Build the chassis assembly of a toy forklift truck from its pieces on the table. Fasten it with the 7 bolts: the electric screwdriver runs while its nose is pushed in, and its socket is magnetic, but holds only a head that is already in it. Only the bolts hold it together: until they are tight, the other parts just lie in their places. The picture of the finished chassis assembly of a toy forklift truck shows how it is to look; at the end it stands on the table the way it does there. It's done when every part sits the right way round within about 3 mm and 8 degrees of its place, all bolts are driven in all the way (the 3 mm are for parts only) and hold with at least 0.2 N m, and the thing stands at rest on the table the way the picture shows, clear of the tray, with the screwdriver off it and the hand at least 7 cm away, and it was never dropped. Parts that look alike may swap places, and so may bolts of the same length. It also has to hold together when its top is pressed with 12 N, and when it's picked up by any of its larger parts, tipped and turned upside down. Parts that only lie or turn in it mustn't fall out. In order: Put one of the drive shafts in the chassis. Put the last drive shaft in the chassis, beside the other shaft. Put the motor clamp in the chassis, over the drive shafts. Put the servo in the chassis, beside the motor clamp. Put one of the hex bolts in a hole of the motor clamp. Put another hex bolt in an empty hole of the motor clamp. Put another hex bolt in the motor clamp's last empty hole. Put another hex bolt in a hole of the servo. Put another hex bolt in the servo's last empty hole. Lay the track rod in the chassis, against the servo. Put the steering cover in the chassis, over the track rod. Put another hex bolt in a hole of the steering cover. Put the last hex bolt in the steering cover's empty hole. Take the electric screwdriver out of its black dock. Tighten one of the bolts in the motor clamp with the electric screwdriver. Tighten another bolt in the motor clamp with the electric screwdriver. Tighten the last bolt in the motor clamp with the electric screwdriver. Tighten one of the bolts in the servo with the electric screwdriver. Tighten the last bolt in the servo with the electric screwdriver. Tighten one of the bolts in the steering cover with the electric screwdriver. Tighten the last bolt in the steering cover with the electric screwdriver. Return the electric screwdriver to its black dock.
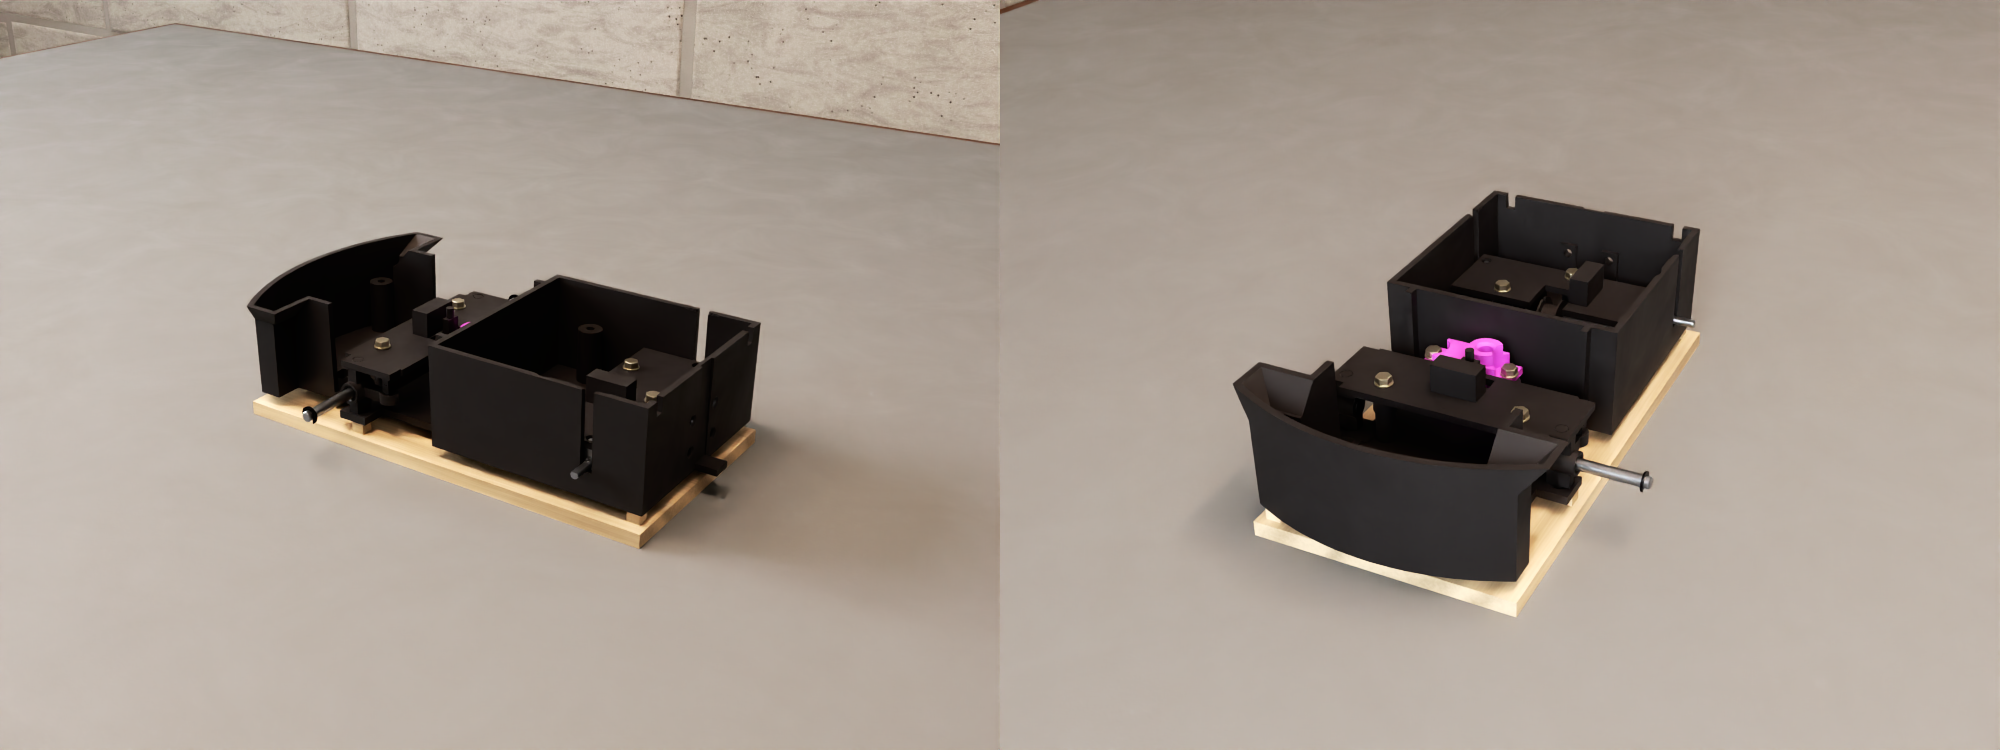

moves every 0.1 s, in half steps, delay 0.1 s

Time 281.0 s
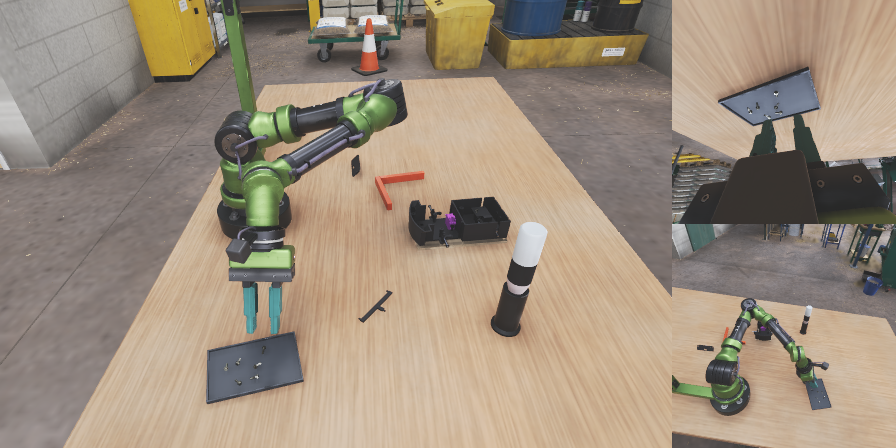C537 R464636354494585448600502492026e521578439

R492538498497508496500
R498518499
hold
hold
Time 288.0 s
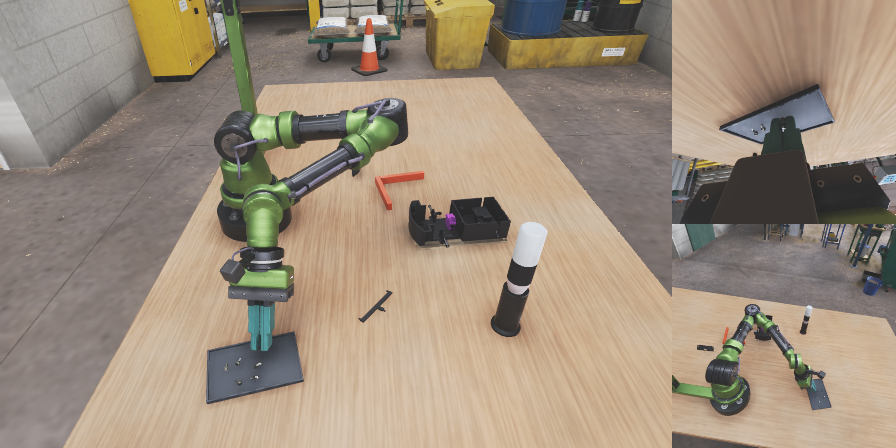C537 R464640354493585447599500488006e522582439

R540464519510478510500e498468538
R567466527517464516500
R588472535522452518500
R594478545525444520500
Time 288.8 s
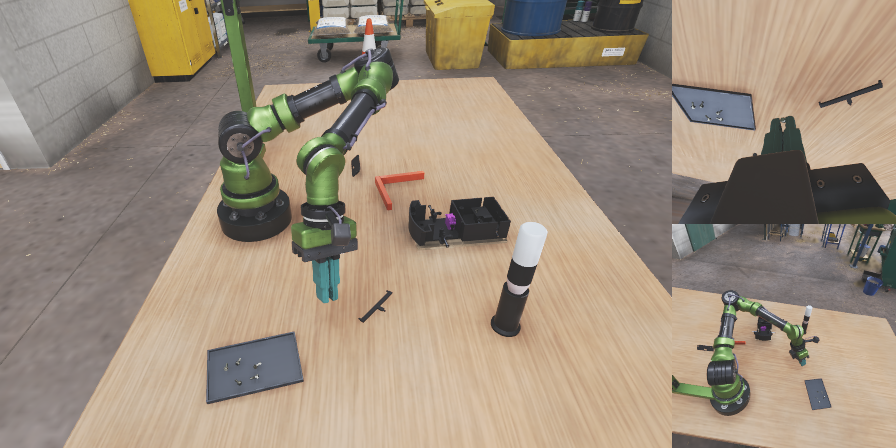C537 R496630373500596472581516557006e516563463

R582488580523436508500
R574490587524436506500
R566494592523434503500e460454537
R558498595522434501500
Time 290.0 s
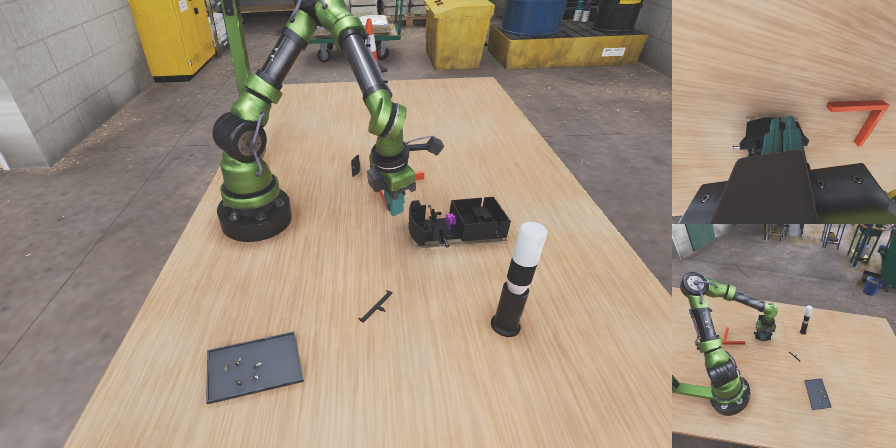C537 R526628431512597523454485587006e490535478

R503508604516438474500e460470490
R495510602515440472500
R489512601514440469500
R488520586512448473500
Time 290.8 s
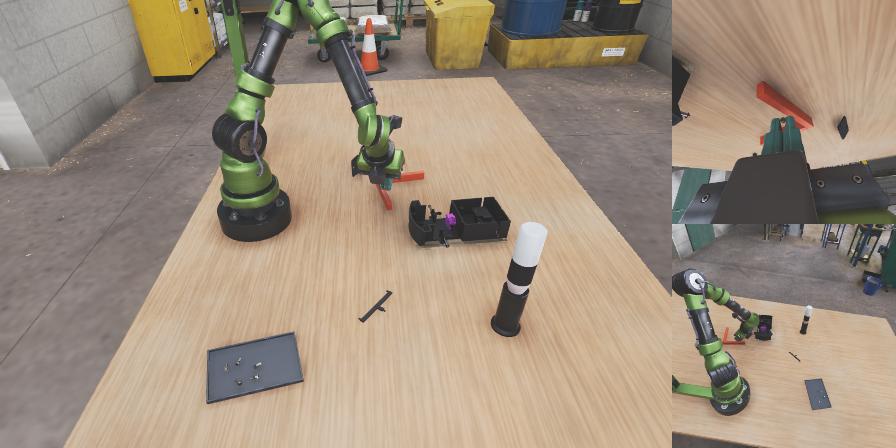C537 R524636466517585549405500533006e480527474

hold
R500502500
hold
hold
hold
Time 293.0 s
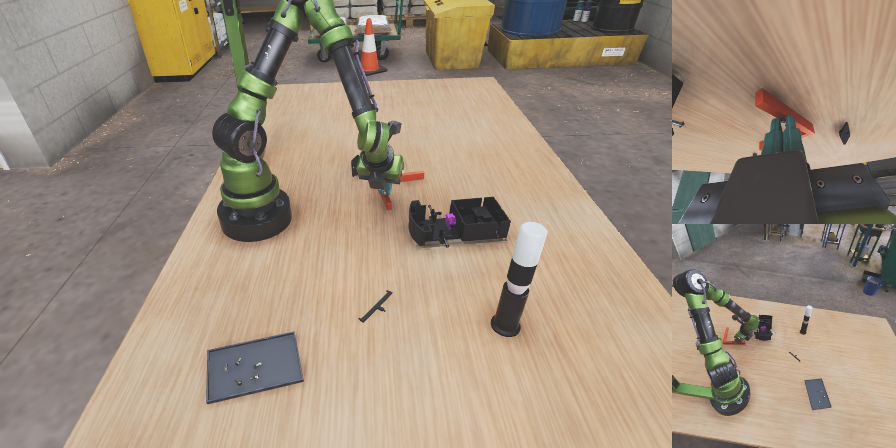C537 R524639466517585549406500533006e483529475

hold
hold
hold
hold
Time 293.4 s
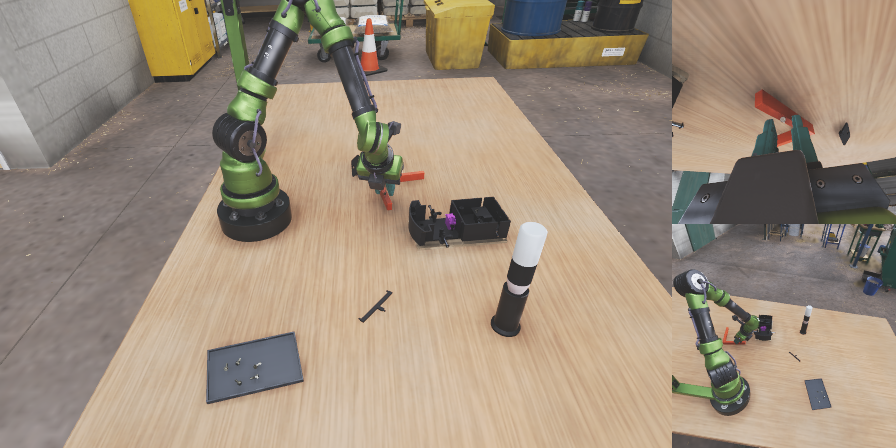C537 R524639466517585549406500533022e483529475

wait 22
R500500500503500499500
R499498497516498495500
R498496495532496490500
R498494495547496484500
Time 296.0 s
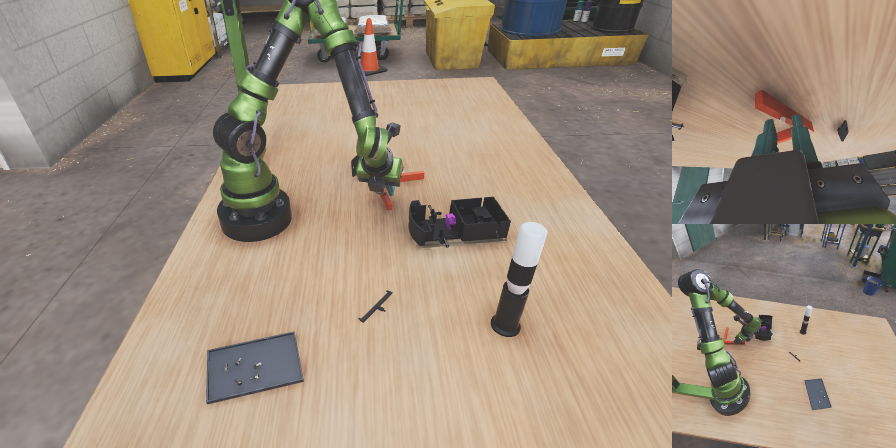C537 R524639466519581556405500532022e485530473

R500494496558498481500
R498494495560500480500
R499494493560502480500
R499494493555502482500
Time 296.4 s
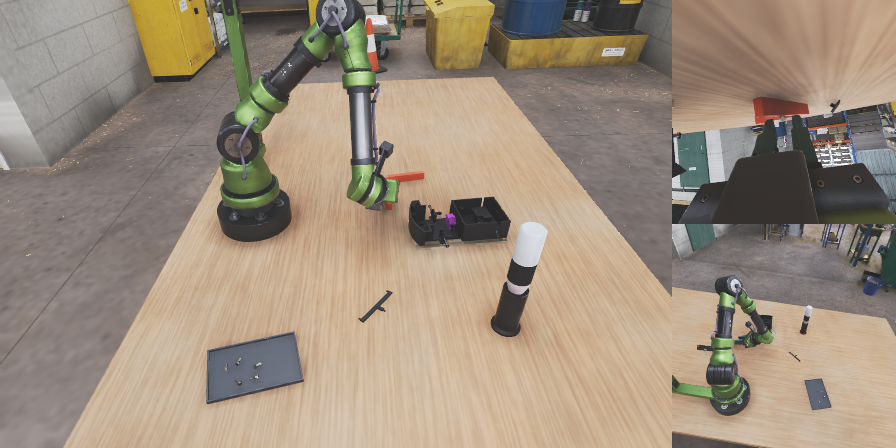C537 R524638465527548584405500531022e501538453

R498496492544500485500
R497500496527500492500
R499502502e510520485
R502504505
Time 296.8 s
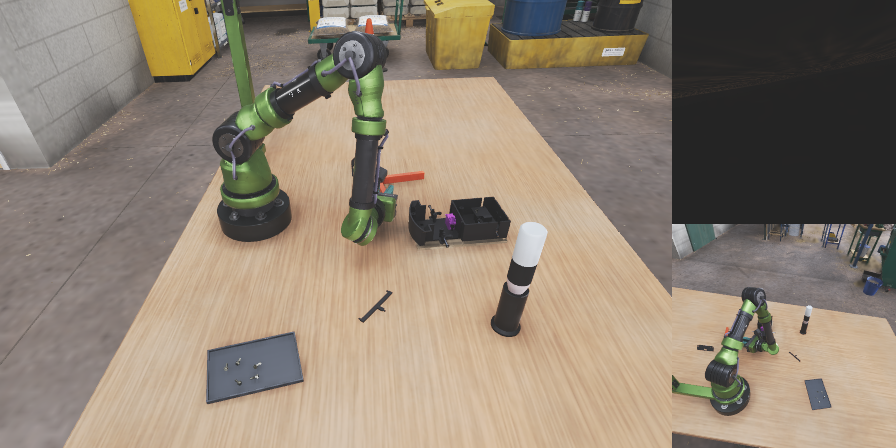C537 R523637464530521593405499531022e509551433

hold
R501502503
hold
hold
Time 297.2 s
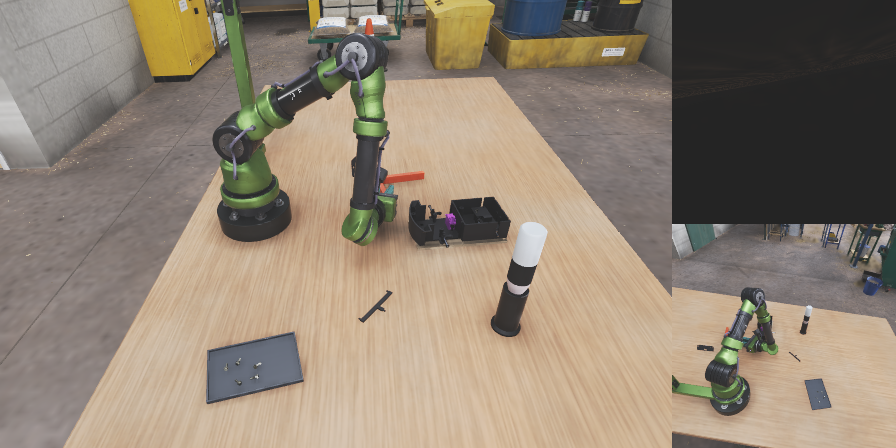C537 R524638465530521593405499531022e510551434

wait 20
R500500500501500498478
hold
R500500500500500500500
hold
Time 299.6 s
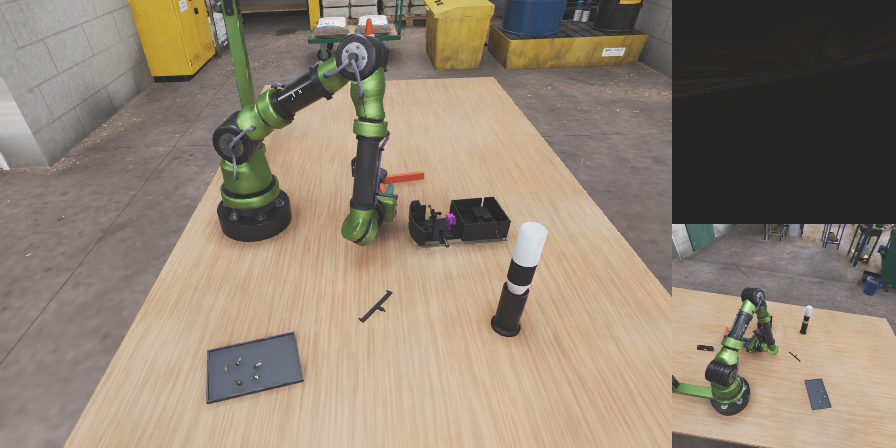C537 R524638465530521593405500531022e510552434

hold
hold
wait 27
R500498500
R500494500
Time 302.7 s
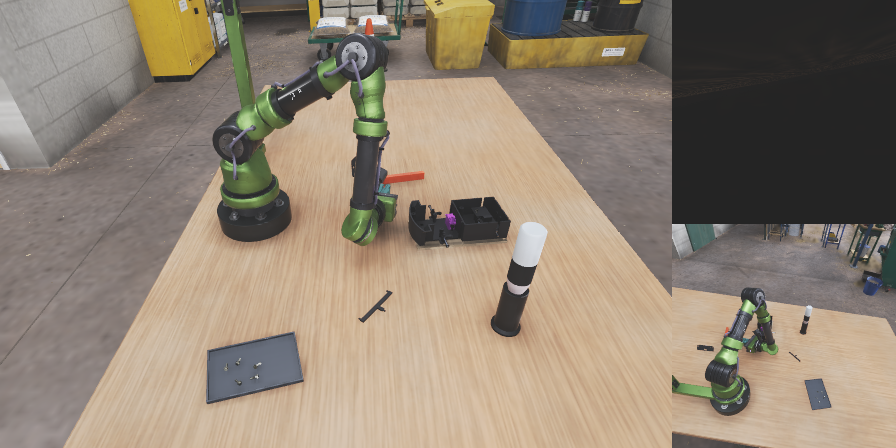C537 R524638465530521593405500531005e509551434

R500486500
R501474498498500499500
R509462496493500501500
R523452492484498500500
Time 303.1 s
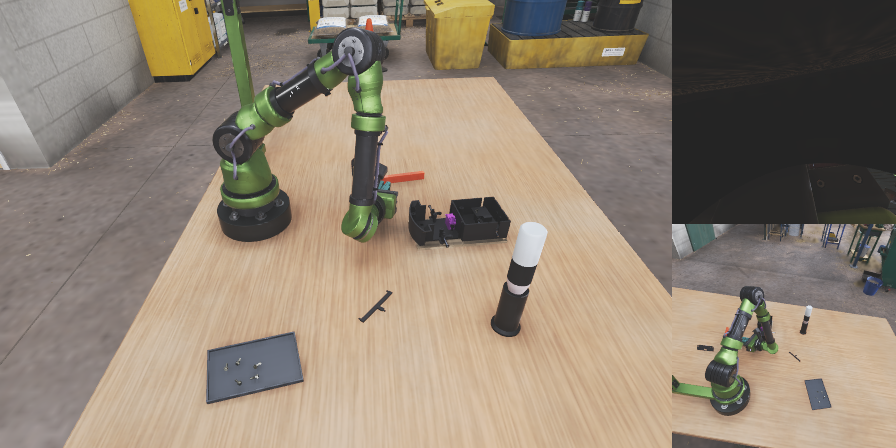C537 R524635465531521593405500531005e508548435

R542446484472496501500
R563450470455494503500
R579460458442492503500
R587470451436492505500
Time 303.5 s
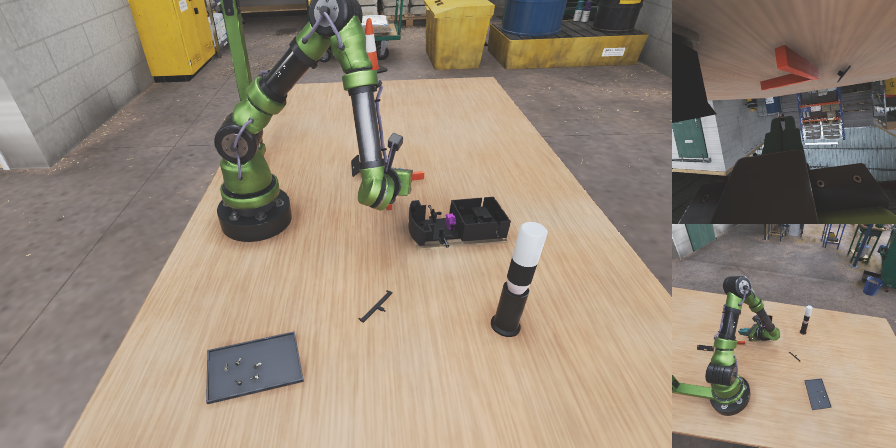C537 R532624461527541587404505528005e497535447

R590480451434490505500e484492564
R591490449433488507500
R591500449433486507500
R591506449434484510500
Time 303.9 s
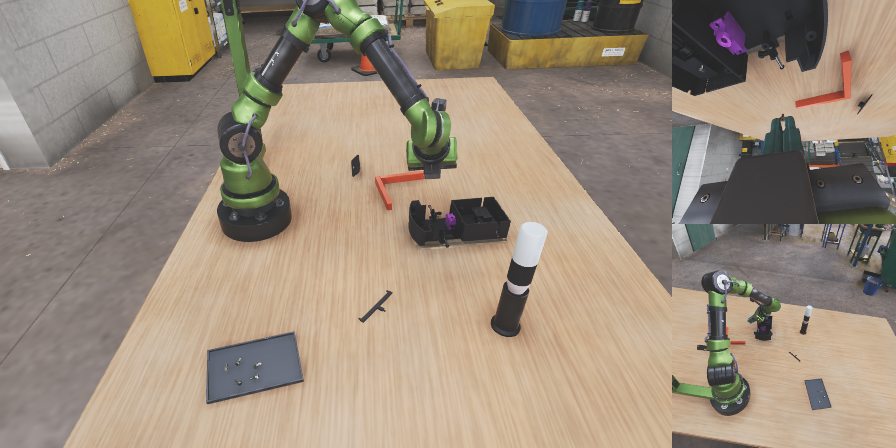C537 R554619449517582555402512513005e495534463

R590514451434484513500
R589528452436482513500
R577544457445484514500
R550560466463490510500e551582518
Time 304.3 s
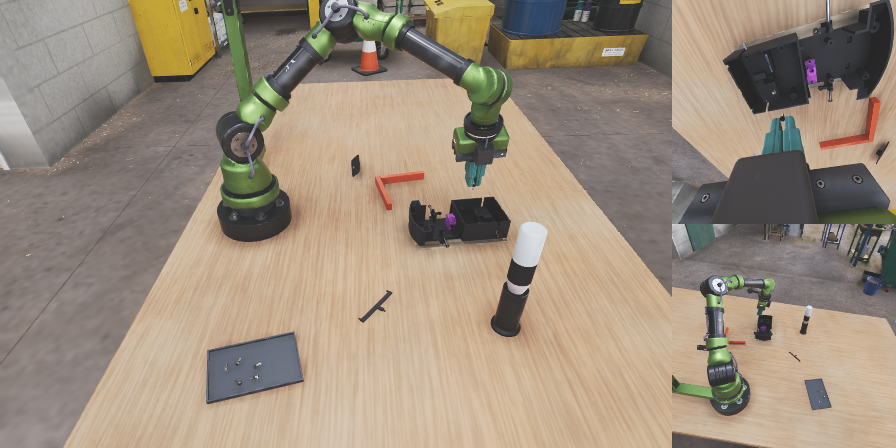C537 R573622439504599513400505496005e507549469

R526564477478494507500
R507554490
R499534497
hold
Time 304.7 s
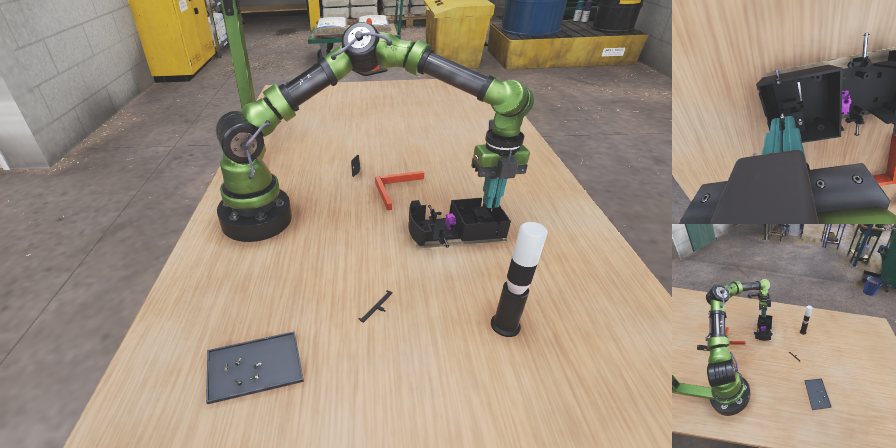C537 R578633435500600499400500492005e511557471

hold
R500502500
hold
hold
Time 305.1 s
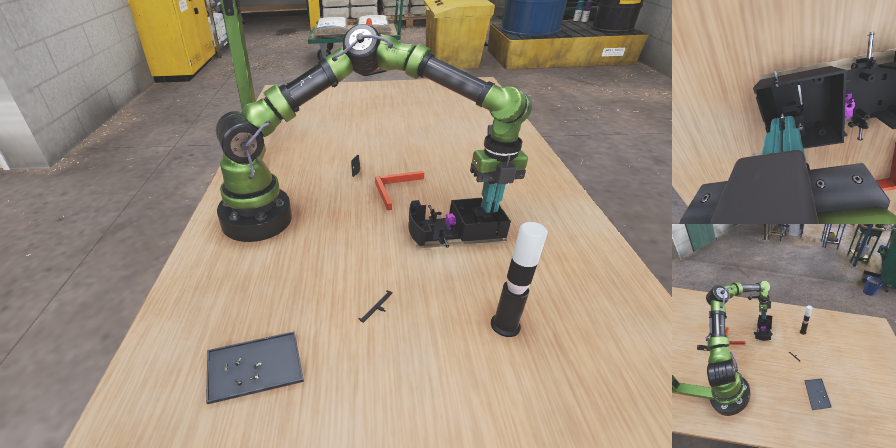C537 R578634435500600500400500492005e512558471

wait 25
R500502500
R502506501
R504508502
R504506500
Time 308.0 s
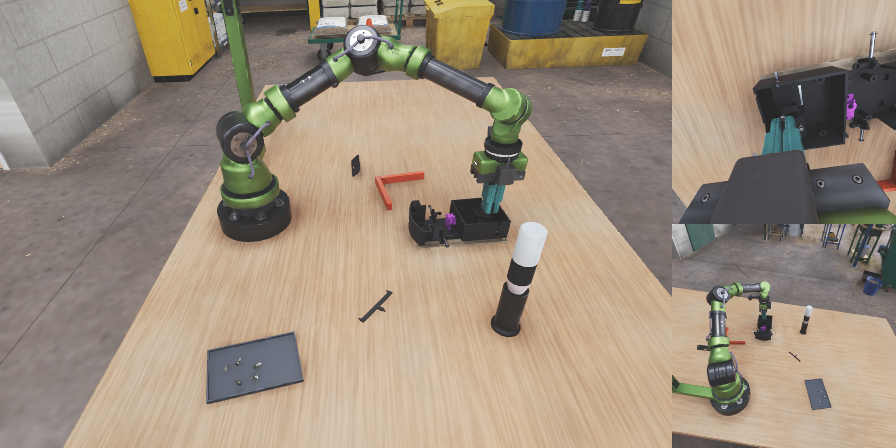C537 R578635435500600500400500492005e512558471

hold
R498506499
hold
hold
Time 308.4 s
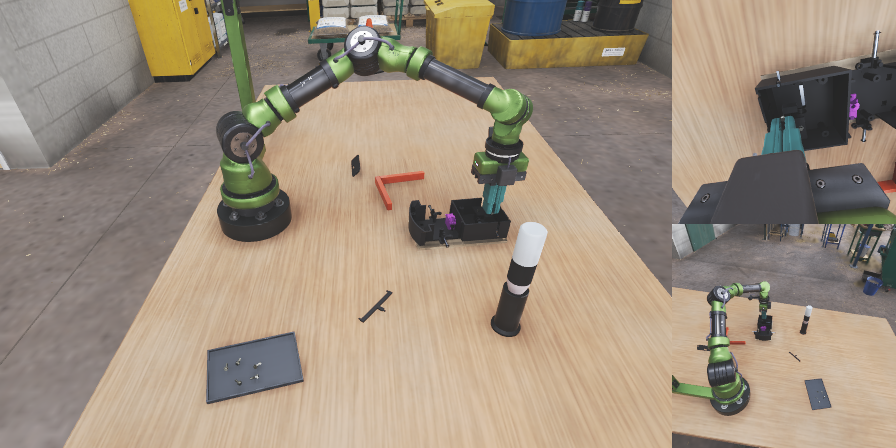C537 R578635435500600500400500492005e512559471

hold
hold
hold
hold
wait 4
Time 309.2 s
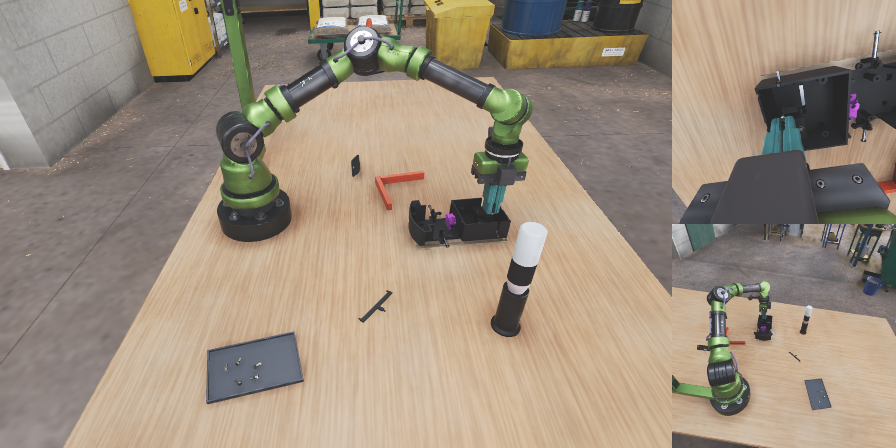C537 R578635435500600500400500492005e512559471

hold
hold
hold
hold
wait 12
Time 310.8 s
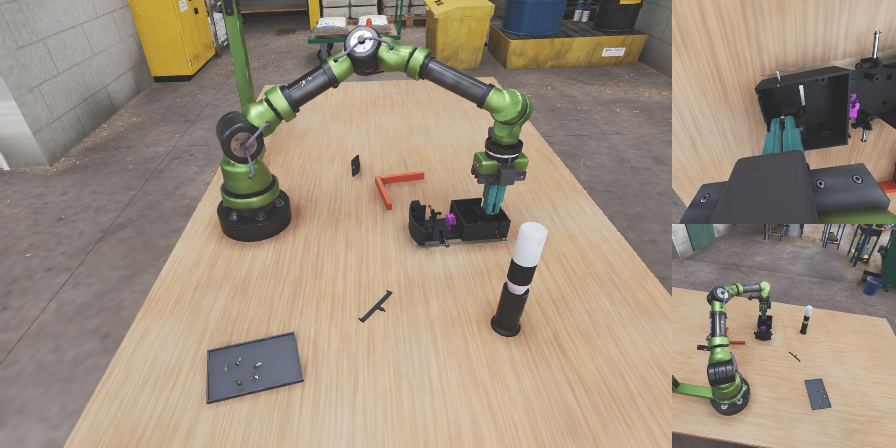C537 R578635435500600500400500492005e512559471

hold
hold
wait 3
R496504498
R496502498
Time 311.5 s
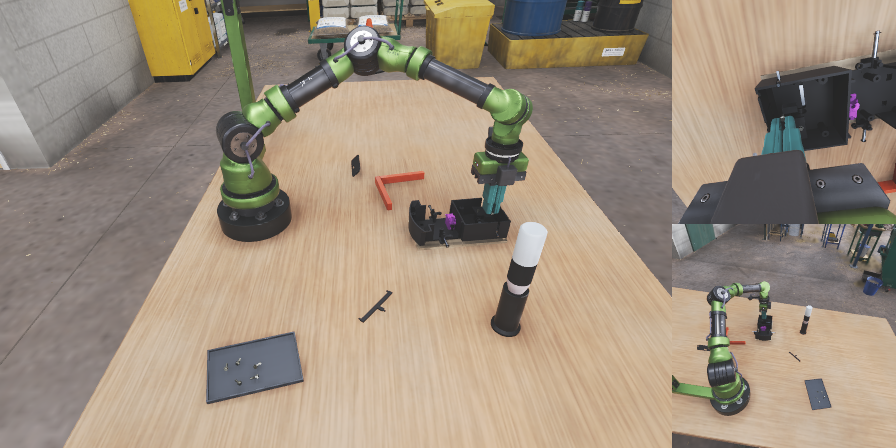C537 R578635435500600500400500492005e512559471

R496502500
hold
R499502502
hold
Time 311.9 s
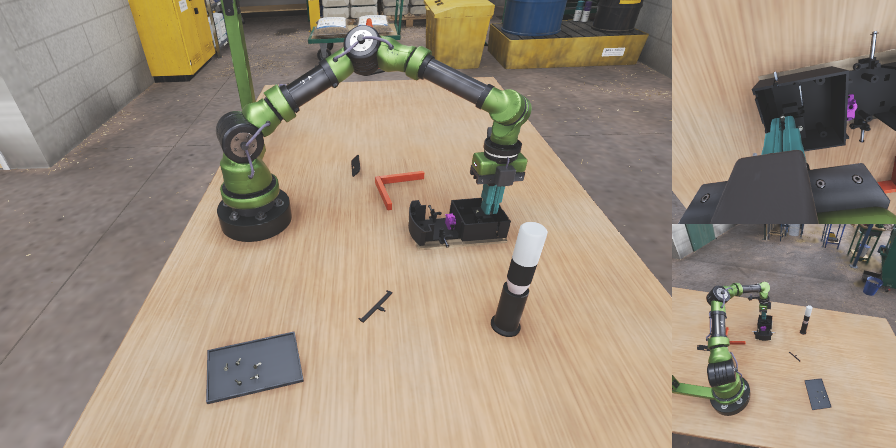C537 R578636435500600500400500492005e512558471

hold
hold
hold
hold
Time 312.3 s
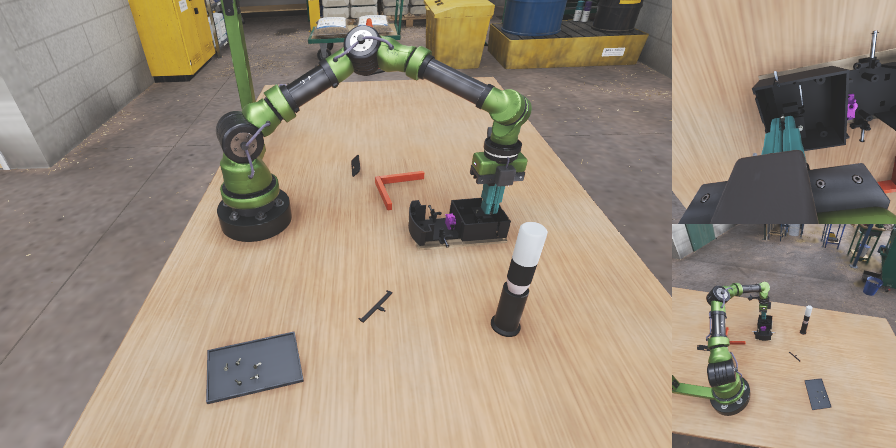C537 R578636435500600500400500492005e512558471

hold
hold
hold
hold
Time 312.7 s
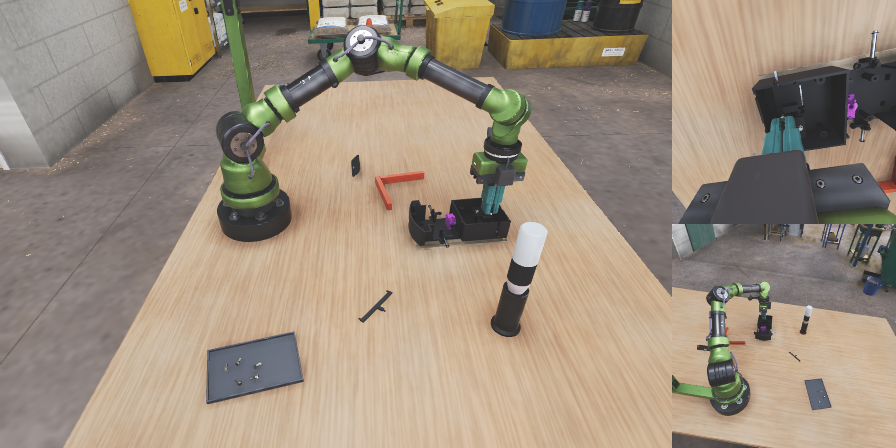C537 R578636435500600500400500492005e512558471

hold
hold
hold
hold
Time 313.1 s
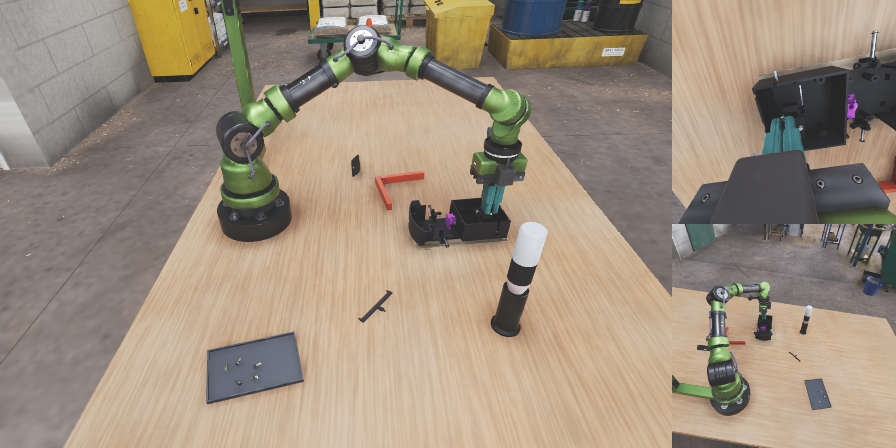C537 R578636435500600500400500492005e512558471

hold
hold
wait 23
R502502501
hold
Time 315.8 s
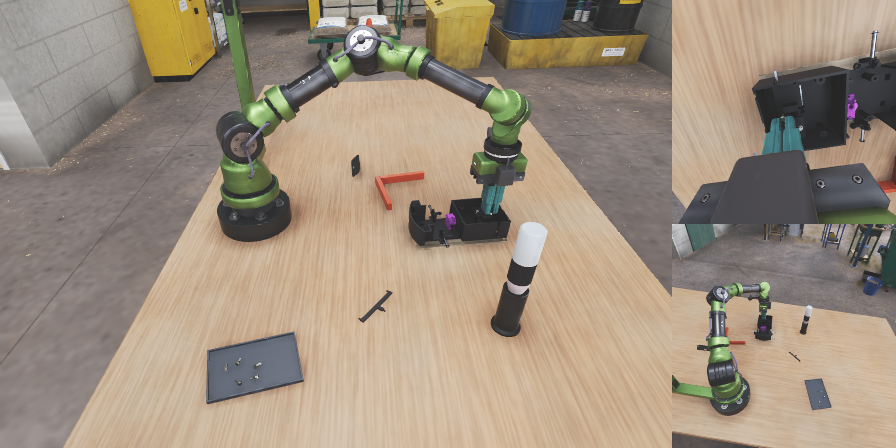C537 R578636435500600500400500492005e512558471

hold
hold
hold
hold
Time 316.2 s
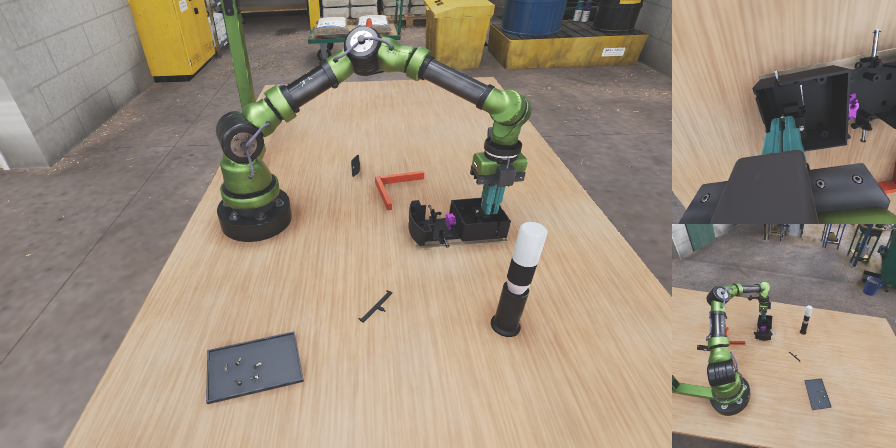C537 R578636435500600500400500492005e512559471

hold
hold
hold
hold
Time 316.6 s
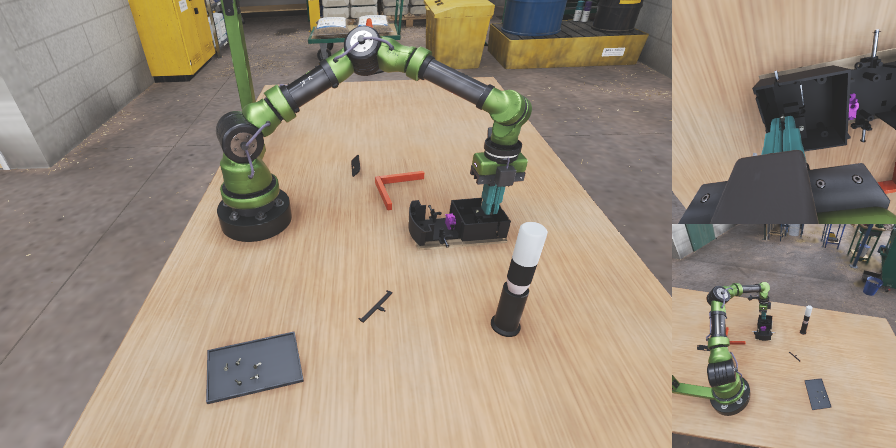C537 R578636435500600500400500492005e512559471

hold
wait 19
R500502500
hold
R500502500500500500514
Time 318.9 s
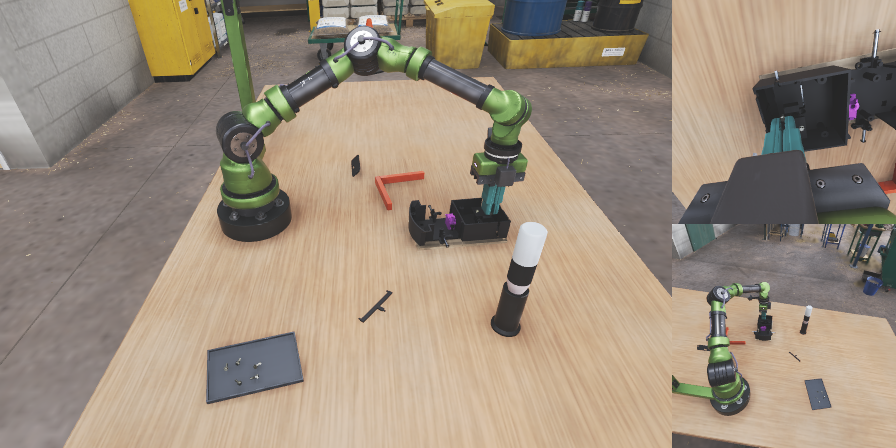C537 R578636435500600500400500492005e512559471

R500502500500500500505
hold
hold
hold
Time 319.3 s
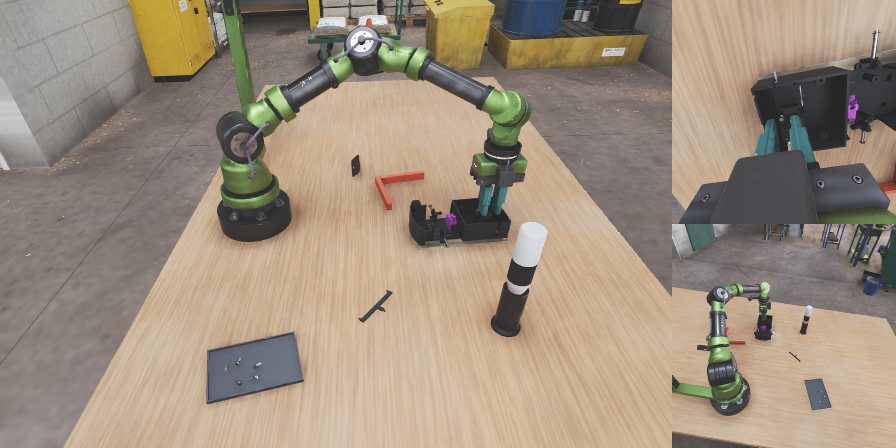C537 R578636435500600500400500492010e512559471

hold
hold
hold
hold
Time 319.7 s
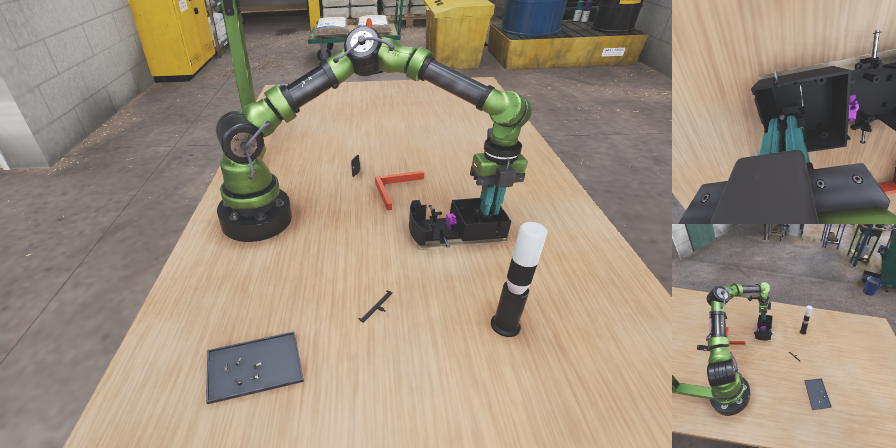C537 R578636435500600500400500492010e512559471

hold
hold
hold
hold
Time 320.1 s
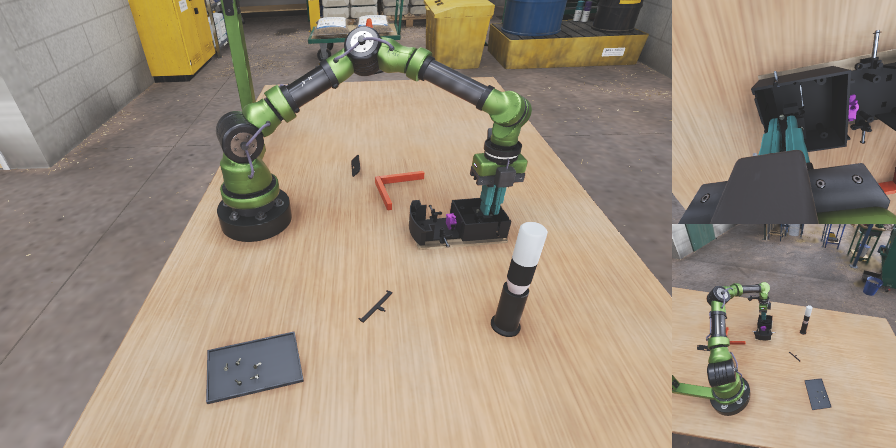C537 R578636435500600500400500492010e512559471

hold
hold
hold
hold
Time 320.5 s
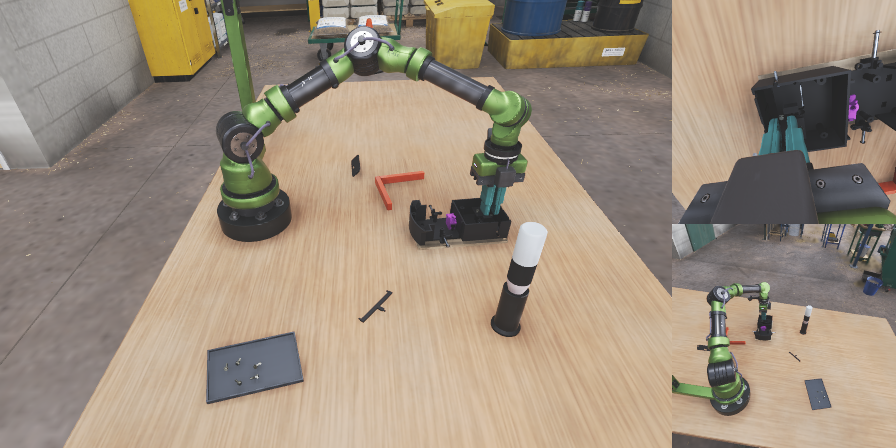C537 R578636435500600500400500492010e512559471

hold
hold
hold
hold
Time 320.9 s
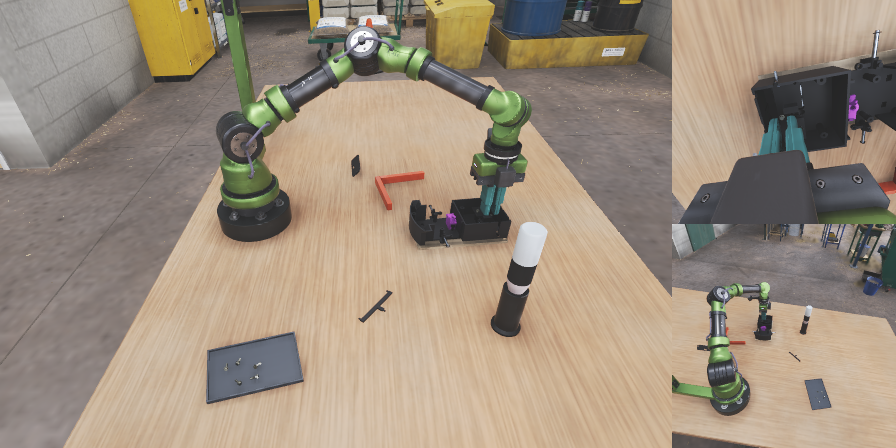C537 R578636435500600500400500492010e512559471

hold
hold
hold
hold
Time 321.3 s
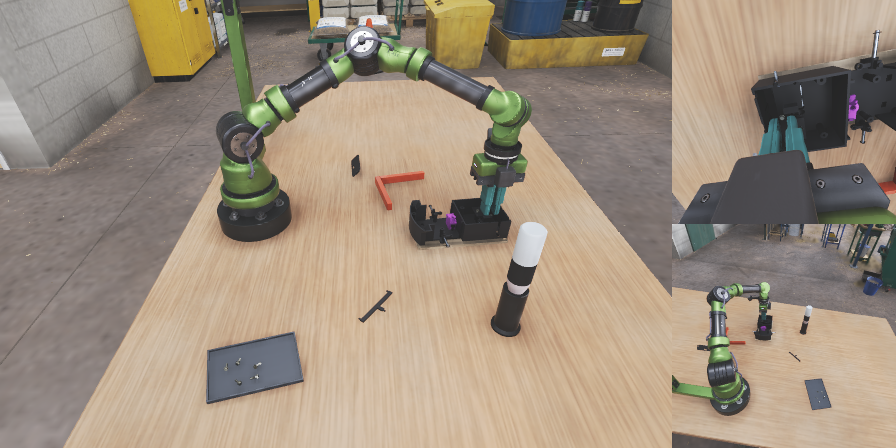C537 R578636435500600500400500492010e512559471

hold
hold
hold
hold
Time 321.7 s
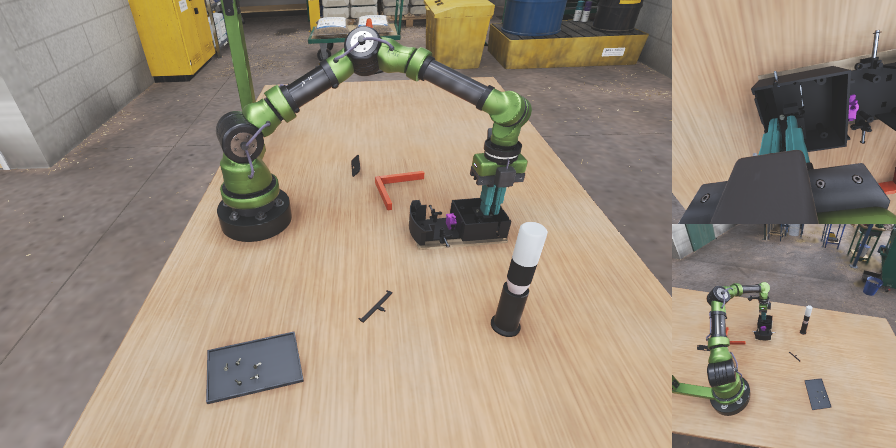C537 R578636435500600500400500492010e512559471

hold
hold
hold
hold
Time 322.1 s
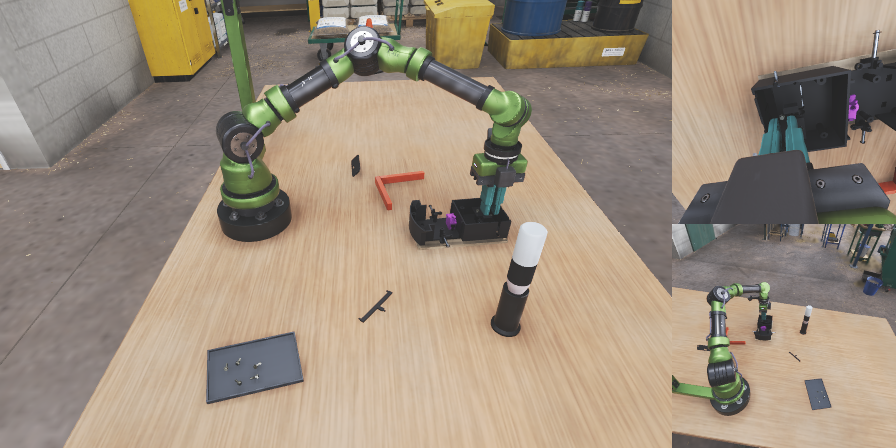C537 R578636435500600500400500492010e512559471

hold
hold
hold
hold
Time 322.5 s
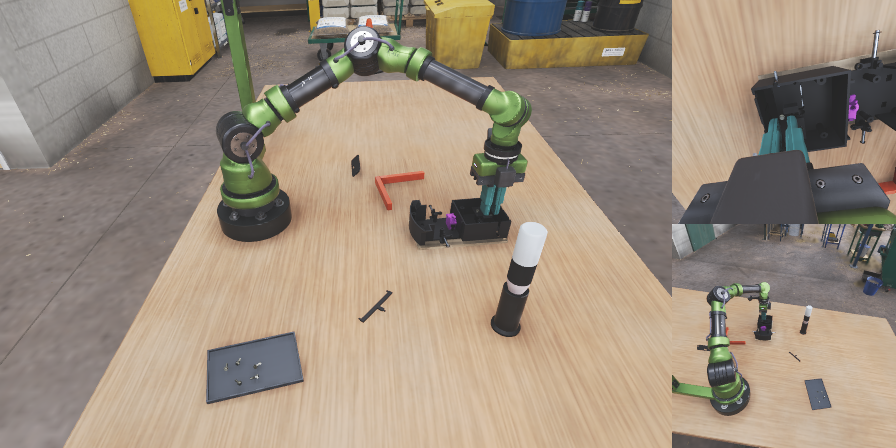C537 R578636435500600500400500492010e512559471

hold
hold
hold
hold
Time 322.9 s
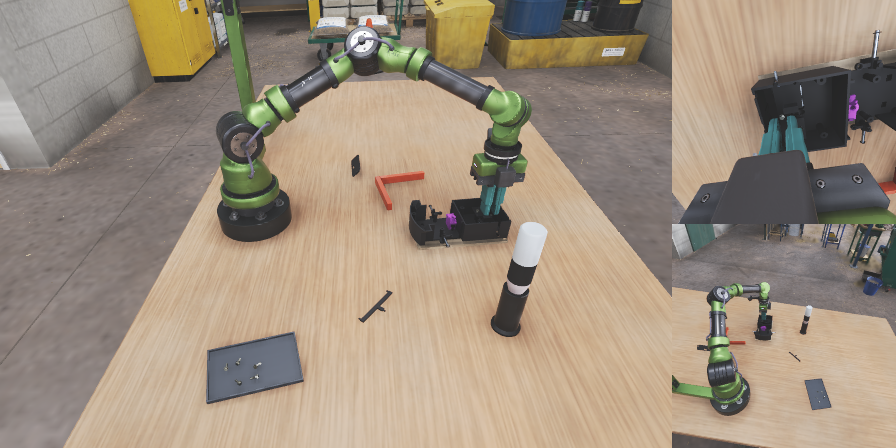C537 R578636435500600500400500492010e512559471

hold
hold
hold
hold
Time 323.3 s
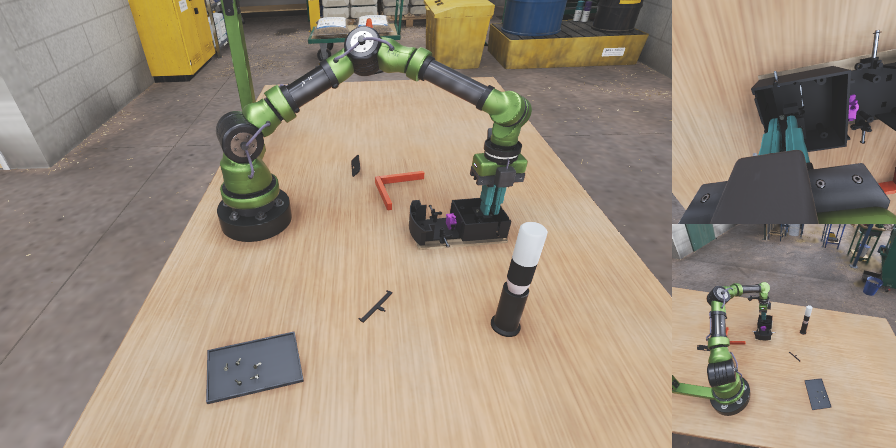C537 R578636435500600500400500492010e512559471

hold
hold
hold
hold
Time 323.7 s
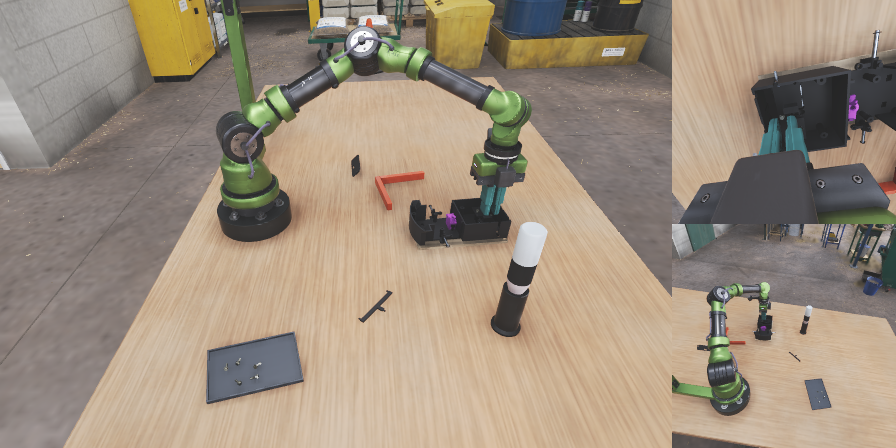C537 R578636435500600500400500492010e512559471

hold
hold
hold
hold
